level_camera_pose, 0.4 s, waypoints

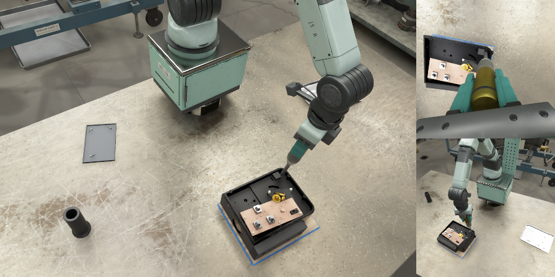R 274 595 440, -1 99 12, 64 -8 76, 33. Camera 829, 6 80 60, 100 -8 0
R569649360499599512564492576033

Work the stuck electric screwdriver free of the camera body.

R569649360500599512564491576001
